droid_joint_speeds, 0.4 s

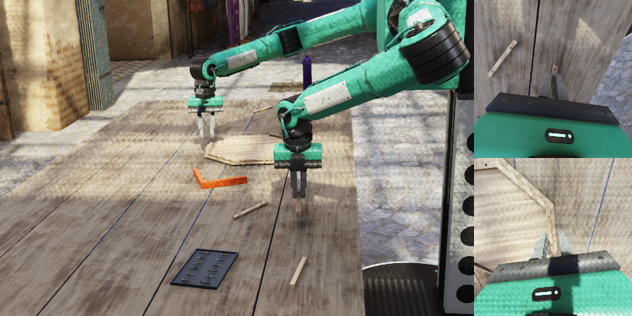R joints 72 18 -85 69 -102 79 128, 688 -63 67, 0 9 -100, 98 22 2, 24. L joints 52 89 -83 126 74 -62 132, 359 422 57, 0 -10 -100, -100 -3 0, 8. Torso joints 638. Base. Camera 268 1773 589, 17 -94 -31, -99 -16 -5

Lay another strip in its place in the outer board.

[-0.13, 0.11, 0.39, -0.10, 0.45, -0.33, -1.18, 0.79, 0.12, -0.28, 0.13, -0.25, 0.83, 0.21, -1.20, 1.00, 0.004, 0.000, 0.000, 0.000]
